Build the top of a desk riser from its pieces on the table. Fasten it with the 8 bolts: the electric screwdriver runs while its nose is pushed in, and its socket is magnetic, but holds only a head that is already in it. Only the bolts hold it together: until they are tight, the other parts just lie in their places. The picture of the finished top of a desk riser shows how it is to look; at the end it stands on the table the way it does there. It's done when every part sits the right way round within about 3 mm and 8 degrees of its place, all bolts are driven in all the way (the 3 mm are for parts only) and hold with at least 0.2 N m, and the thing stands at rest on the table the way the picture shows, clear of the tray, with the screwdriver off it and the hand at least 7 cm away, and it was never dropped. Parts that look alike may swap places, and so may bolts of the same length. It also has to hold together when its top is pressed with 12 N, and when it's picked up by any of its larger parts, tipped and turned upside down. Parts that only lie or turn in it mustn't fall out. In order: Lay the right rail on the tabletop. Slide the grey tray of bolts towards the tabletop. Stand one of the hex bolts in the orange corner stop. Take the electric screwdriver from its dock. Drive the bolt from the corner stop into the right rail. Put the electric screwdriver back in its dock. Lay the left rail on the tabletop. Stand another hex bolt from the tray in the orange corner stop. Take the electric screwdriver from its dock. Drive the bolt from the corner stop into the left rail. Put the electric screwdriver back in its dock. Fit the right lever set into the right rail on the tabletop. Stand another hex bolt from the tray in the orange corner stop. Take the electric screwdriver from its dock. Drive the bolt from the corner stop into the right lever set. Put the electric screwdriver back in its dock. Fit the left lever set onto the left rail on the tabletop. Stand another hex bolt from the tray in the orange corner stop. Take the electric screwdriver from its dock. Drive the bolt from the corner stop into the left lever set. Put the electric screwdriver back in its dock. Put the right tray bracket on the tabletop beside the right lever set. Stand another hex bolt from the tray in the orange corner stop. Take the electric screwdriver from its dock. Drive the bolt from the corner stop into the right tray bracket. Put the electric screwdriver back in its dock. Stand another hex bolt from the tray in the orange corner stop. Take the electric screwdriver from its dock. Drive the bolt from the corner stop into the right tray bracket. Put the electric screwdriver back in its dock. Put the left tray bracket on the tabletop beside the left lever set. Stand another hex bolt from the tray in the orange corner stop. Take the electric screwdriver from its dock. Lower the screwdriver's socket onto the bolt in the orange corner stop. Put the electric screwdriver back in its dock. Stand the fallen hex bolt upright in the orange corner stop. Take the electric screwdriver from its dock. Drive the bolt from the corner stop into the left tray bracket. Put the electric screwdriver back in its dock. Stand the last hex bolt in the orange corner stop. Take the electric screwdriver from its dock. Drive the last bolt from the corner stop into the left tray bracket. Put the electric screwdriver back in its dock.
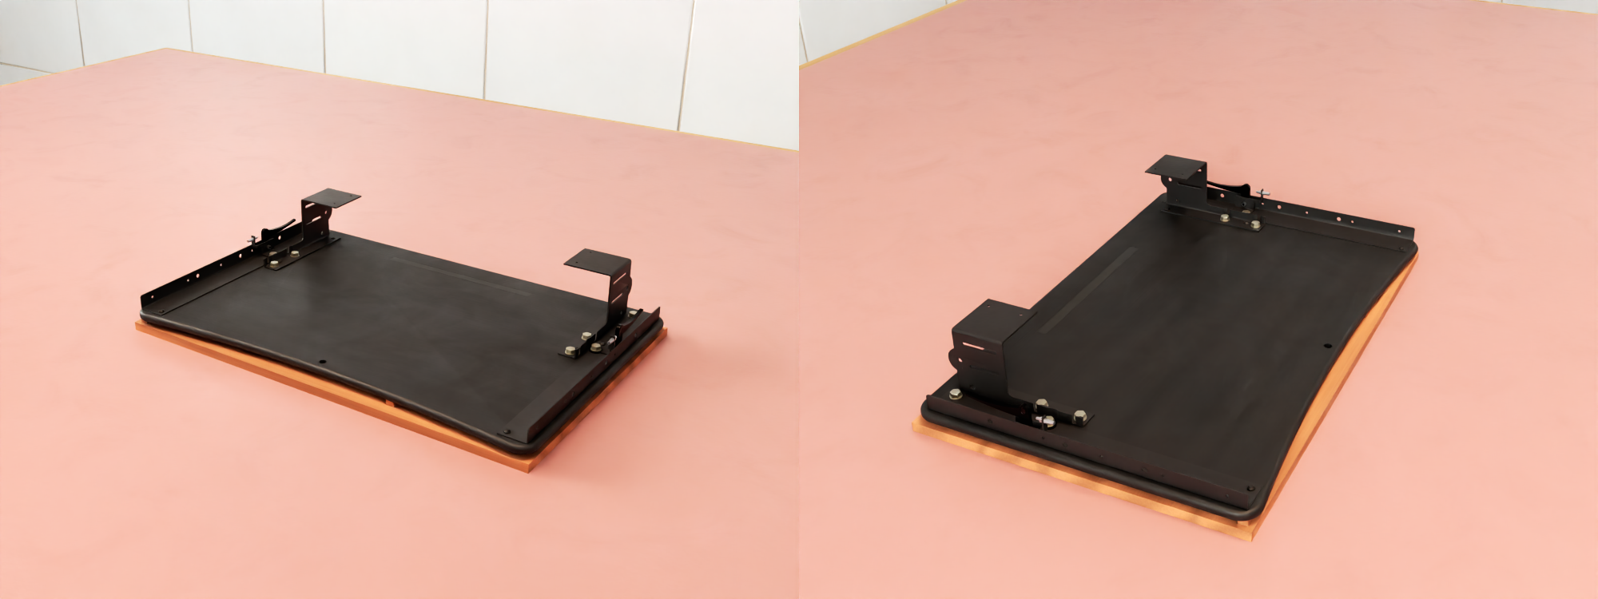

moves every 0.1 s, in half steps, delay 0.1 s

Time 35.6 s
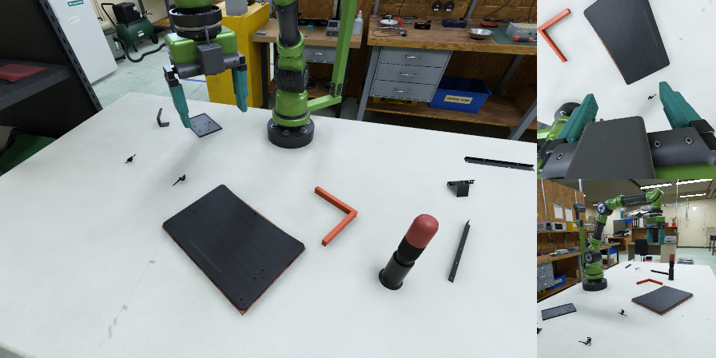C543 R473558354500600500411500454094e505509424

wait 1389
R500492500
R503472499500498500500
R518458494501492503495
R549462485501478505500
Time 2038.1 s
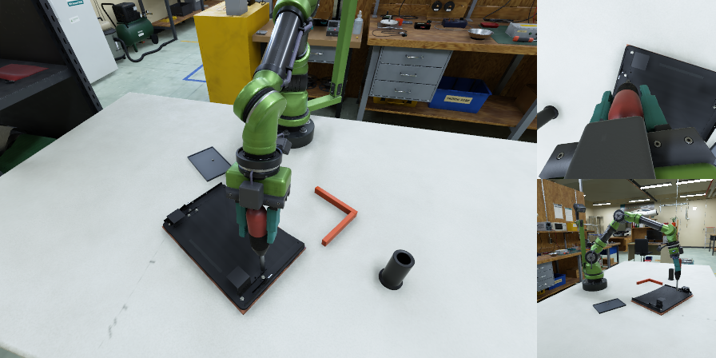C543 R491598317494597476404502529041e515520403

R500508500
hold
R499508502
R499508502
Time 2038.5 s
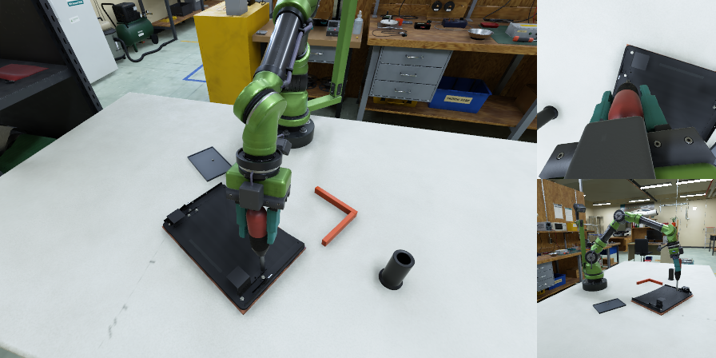C543 R491598317494597476404501529041e515520403

R499508502
R499510502
hold
hold
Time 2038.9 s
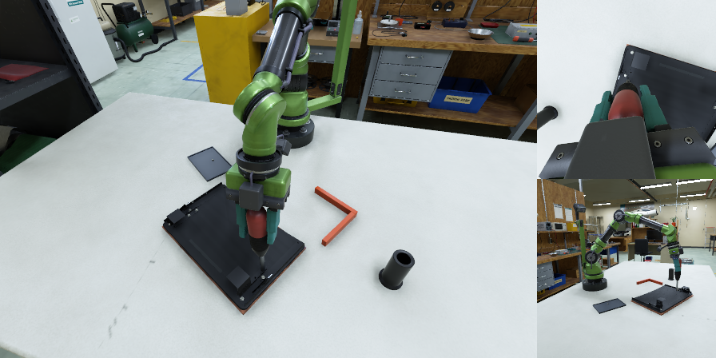C543 R491598317494597476404502529041e515520403

hold
R499508502
R499508502502502501500
hold
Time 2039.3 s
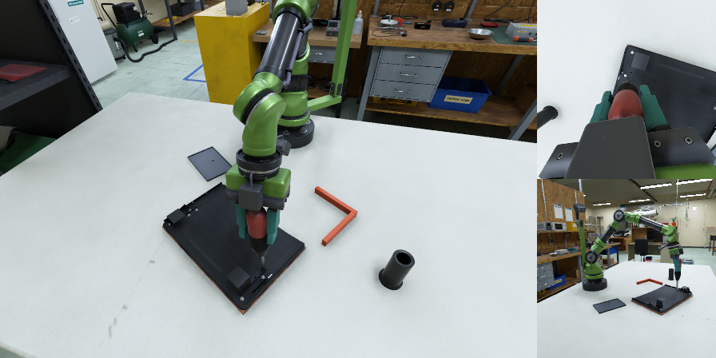C543 R491598317494597476404502529041e515520403

hold
R499508502
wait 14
R499506502
R499500502
R499498502
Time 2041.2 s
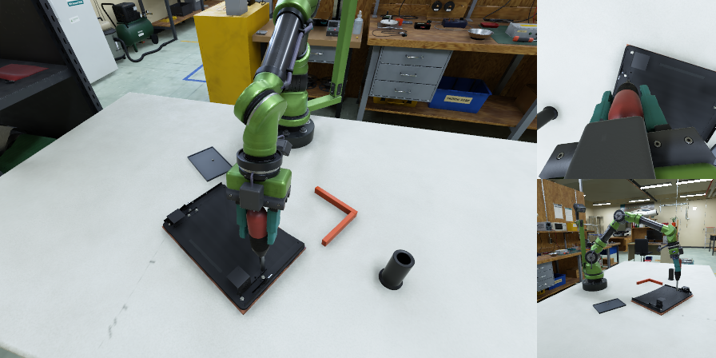C543 R491598317494597476404501530041e515520403

R499500502
hold
R499506502
R499510502
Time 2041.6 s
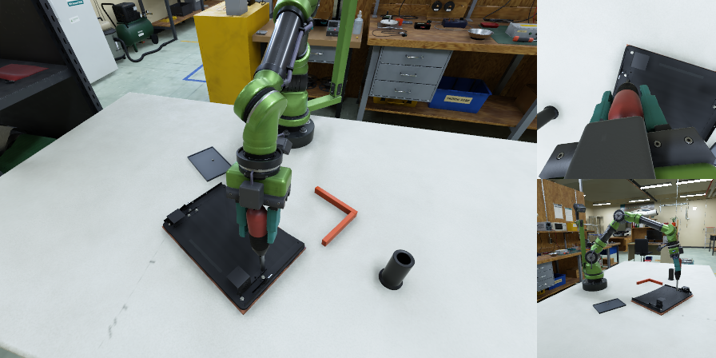C543 R491598317494597476405501530041e515520403

R499510502
R499510502
R499510502
hold
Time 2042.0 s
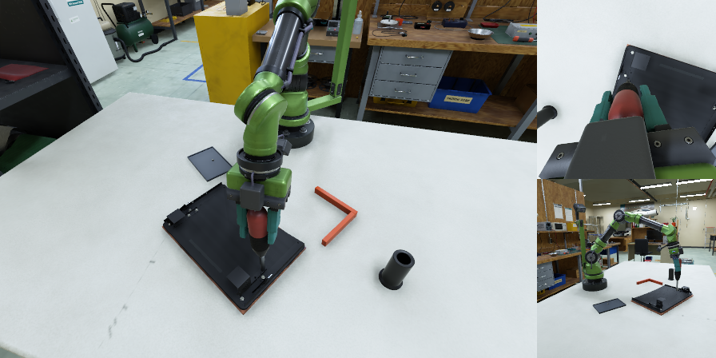C543 R491598317494597476404501529041e515520403

hold
R499506502
R499504502
R500500500
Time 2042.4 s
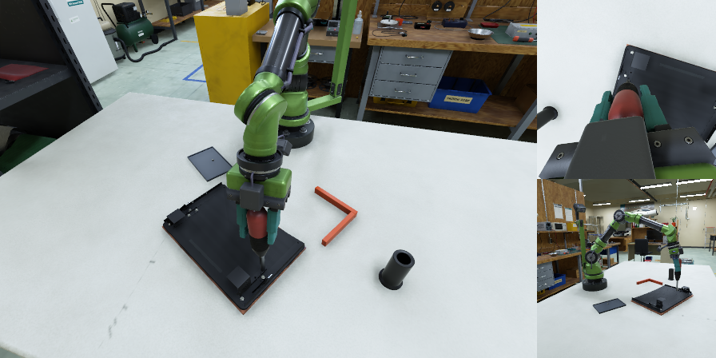C543 R491598317494597476404501530041e515520403

R498498499
R498498499
hold
hold
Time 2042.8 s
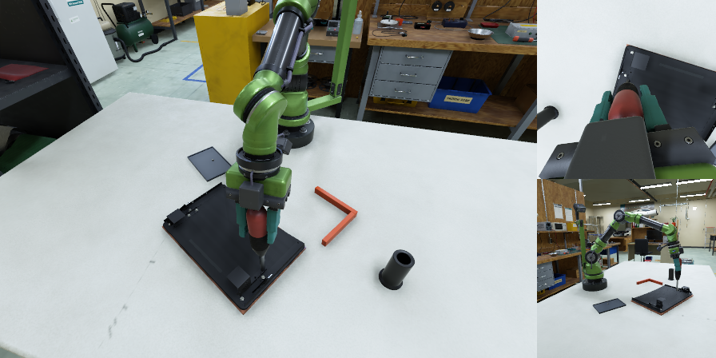C543 R491598317494597477405501530041e515520403

hold
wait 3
R496500502498500499500
R494500506495500497500
R491502511492500493500
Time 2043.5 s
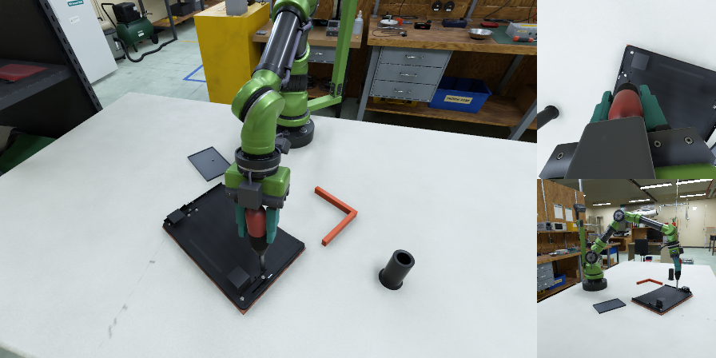C543 R490598317495597475405503530041e515520403

R488502512491500492500
R487502513489500491500
R487502513487500490500
R487504513487500490500
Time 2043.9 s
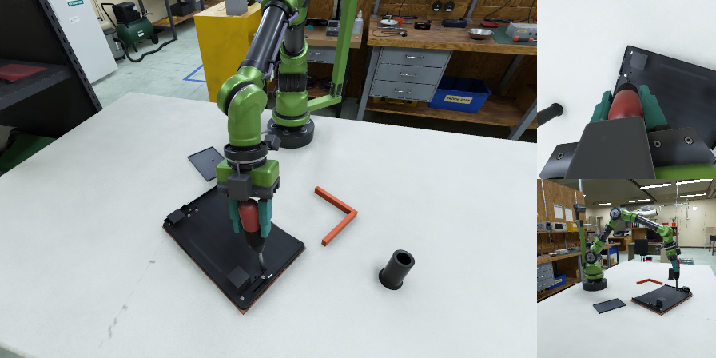C543 R488598320503594467405513529041e511517407

R487504513488500488500
R486504515488500488500
R487506513488500488500
R490506513489500491500
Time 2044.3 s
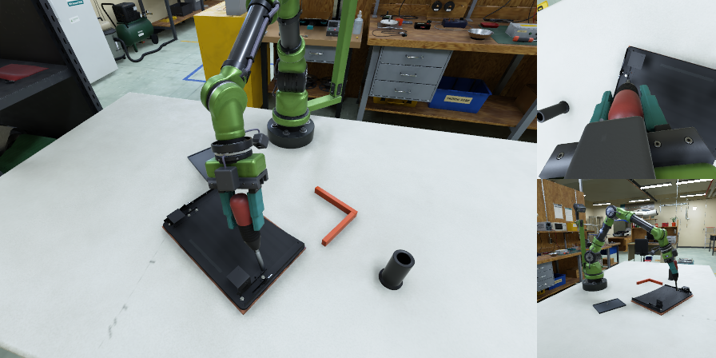C543 R485599323511590458407524527041e506514412

R490506513491500492500
R491504511492500493500
R493504508494500494500
hold
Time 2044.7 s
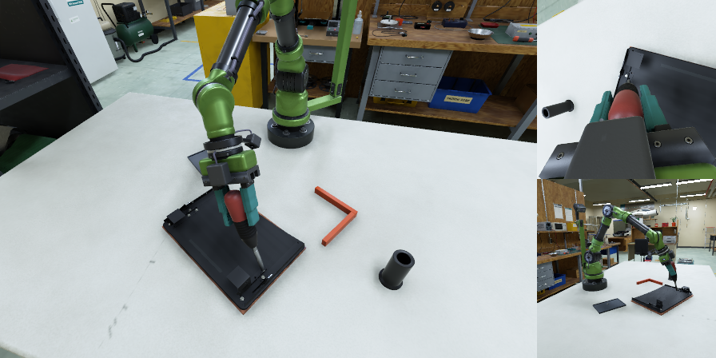C543 R483600326517585451409532525041e502513416

R499502502501500498500
R500498500
R499494502
R498486503
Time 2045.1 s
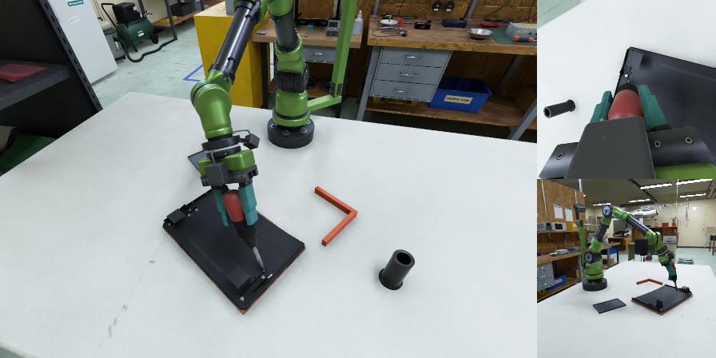C543 R482600326518585450409533525041e501513416

R495476504500500500500
R492470505
R493470508
R495480504
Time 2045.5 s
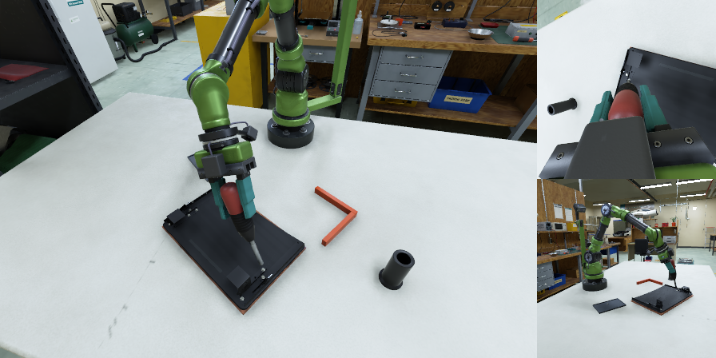C543 R481595327518585451409533525041e502512418

hold
hold
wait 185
R506490501500498500500
R517478499501494503500
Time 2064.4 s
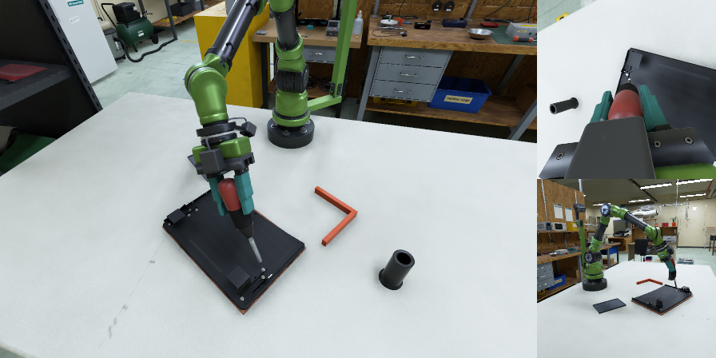C543 R481594327518585451409533525041e503512419

R538468495501490505500
R563466489505484508500
R578466484506478509500
R584466481506476509500
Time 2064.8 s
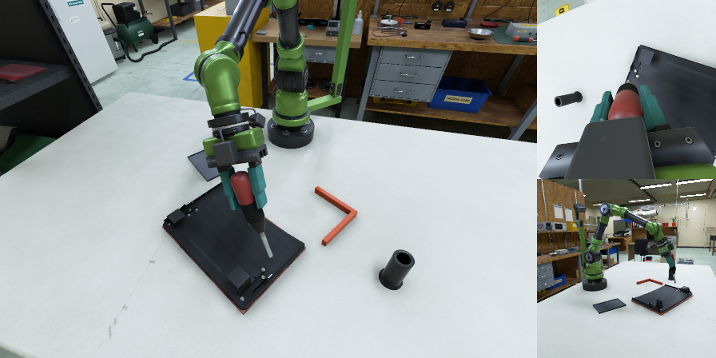C543 R489588326518587454406529518041e506510420

R586468482505476510500
R588472483505476510500
R589474481505476510500
R590476480504474512500
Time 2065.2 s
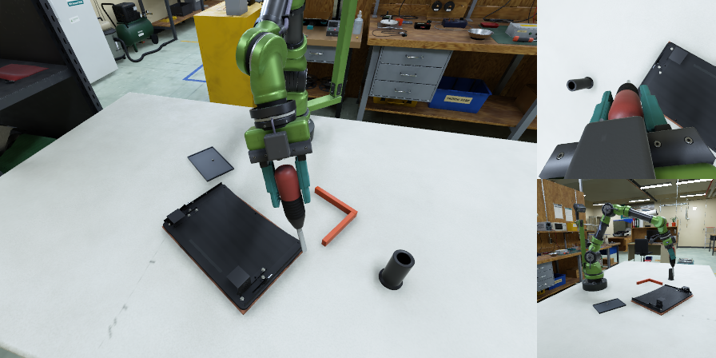C543 R508581322519591462402521502041e512510419

R589478481504474512500
R589480481504474509500
R589484481504474509500
R589488481503476511500
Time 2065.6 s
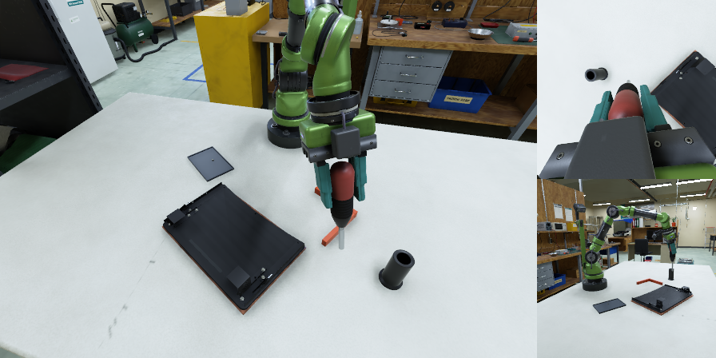C543 R528577318517594469402512483041e517513413

R589490481503476511500
R588494479503474511500
R581496482503476511500
R569498486501480510500
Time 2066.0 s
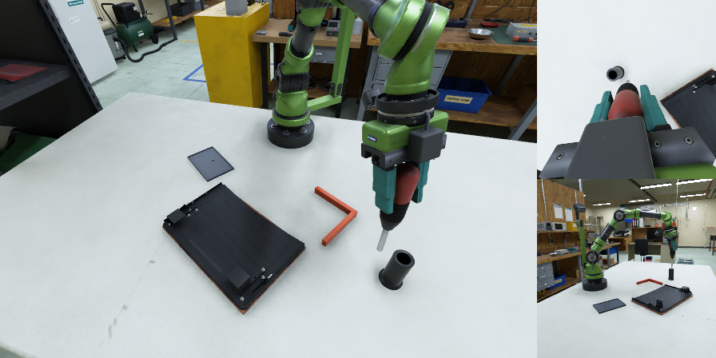C543 R548575314514596475407505465041e525519405

R551500489500486507500
R532508494501492503500
R515510498502496501500
R505504499500498500500
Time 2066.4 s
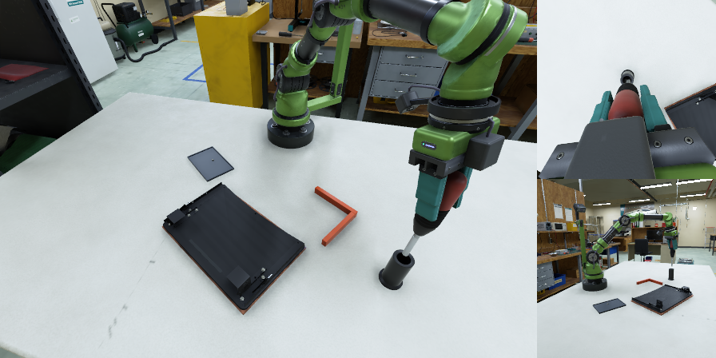C543 R559576311511597478411500454041e531525399

hold
R500498500500500500500
R499498502
hold
hold
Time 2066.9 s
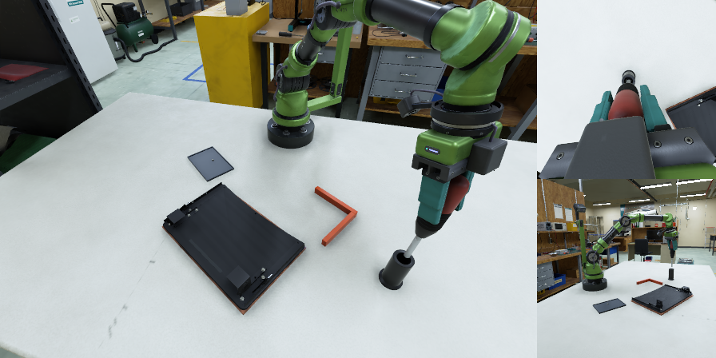C543 R560577311511597478411500453041e531526399

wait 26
R500498500
R500510500
R501526503502500501500
R501540503
R502552501
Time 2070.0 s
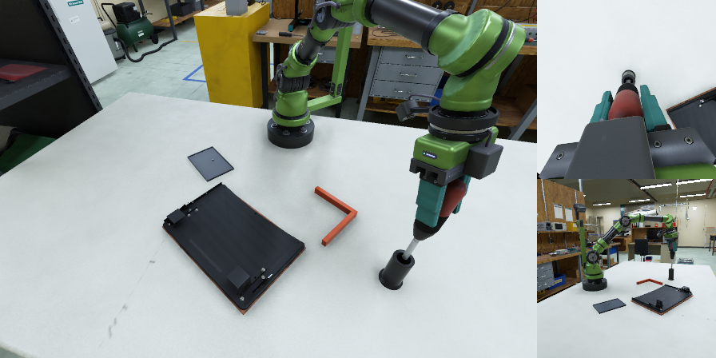C543 R560580312511597478411500453041e532526399

R500556500
R500554500
R497544501
R499532502
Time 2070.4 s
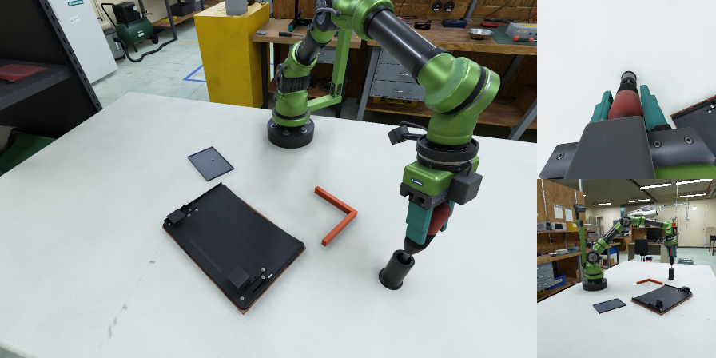C543 R560592312511597479412499453041e532527398

R500520500
R500516500
R500514500
R500514500
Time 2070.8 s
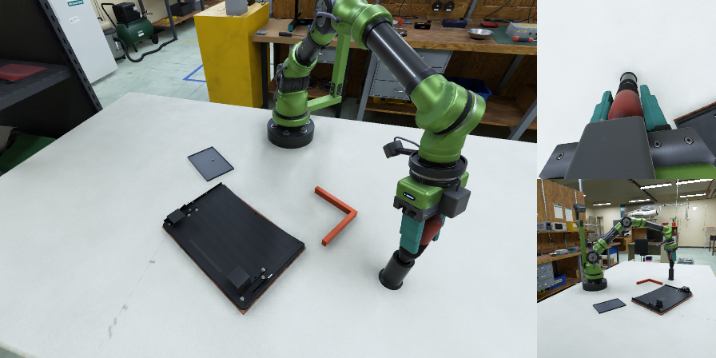C543 R560598312511597479411499453041e532527397

R499510502
hold
hold
hold
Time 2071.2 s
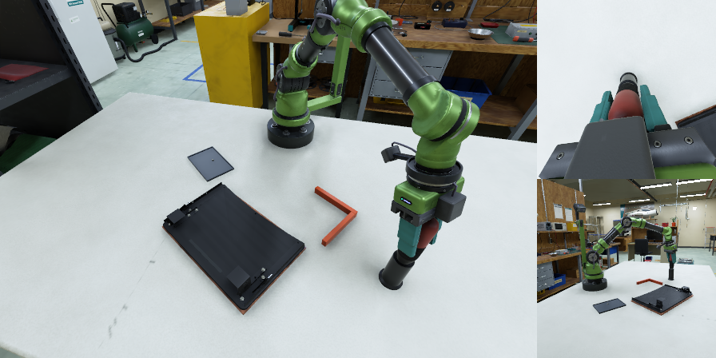C543 R560600312511597479411500454041e532528397

hold
hold
R500502500500500500517
hold
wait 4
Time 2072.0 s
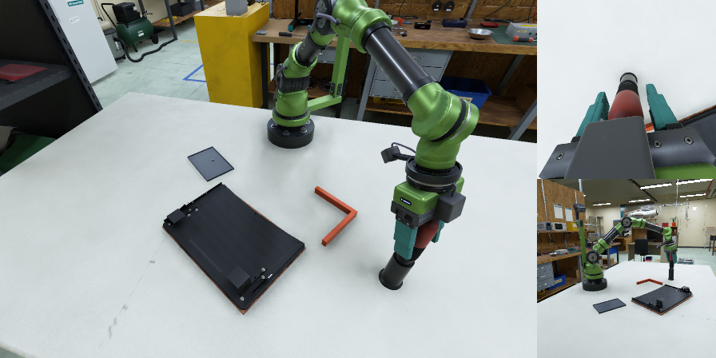C543 R560601312511597479411500454058e532528397

R500492500
R500476500
R500458500
R500442500
R500438500
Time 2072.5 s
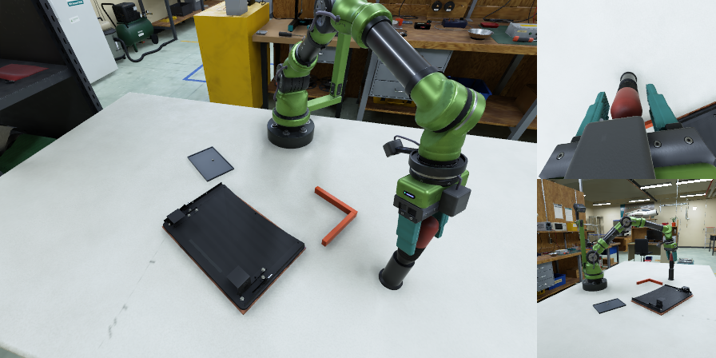C543 R560596312511597478411500453058e531527398

R500444500
R500454500
R500466500
R500478500
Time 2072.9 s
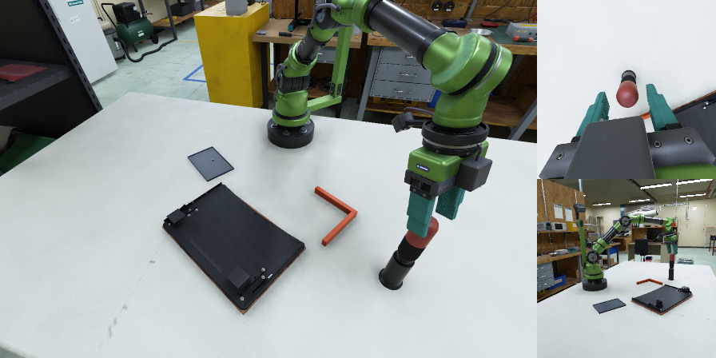C543 R560583312511597478411499454058e531526399

hold
hold
hold
hold
hold
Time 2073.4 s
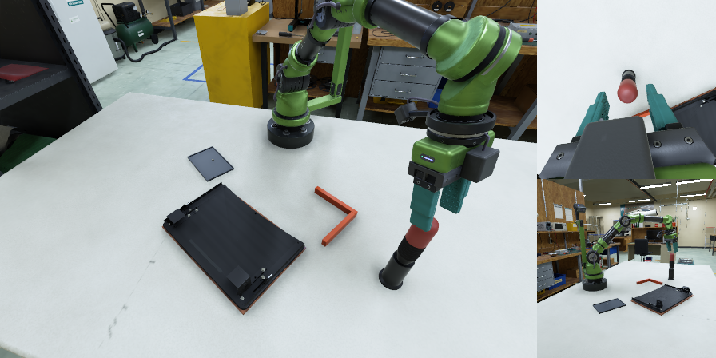C543 R560580312511597479411500454058e532526399

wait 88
R500498500
R493484503500504500500
R484472511501512498497
R459482524504528498500
